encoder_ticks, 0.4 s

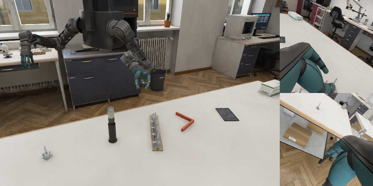R joints -2 52 10 122 -106 80 157, 441 -331 233, 0 0 -100, 70 72 0, 96, tips 15 -12 123, 21 106 124, 4 106 125, -13 107 122. L joints -28 22 38 136 -13 -81 117, 341 617 266, 72 35 -60, 44 -90 0, 15, tips 15 -26 124, 15 -68 126, 6 -44 74, -10 -40 66. Torso joints 381. Base. Camera 1079 1081 685, -74 -48 -46, -55 83 1
2023,2641,2162,3433,844,2957,3831,96,15,-12,123,21,106,124,4,106,125,-13,107,122,1730,2296,2480,3598,1904,1122,3378,15,15,-26,124,15,-68,126,6,-44,74,-10,-40,66,381,0,0,2048

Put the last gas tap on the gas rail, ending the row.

2023,2641,2161,3434,844,2958,3831,96,15,-12,123,21,106,124,4,106,125,-13,107,122,1729,2296,2481,3599,1905,1123,3377,15,15,-25,124,14,-68,126,6,-44,74,-10,-40,66,381,11,17,1906
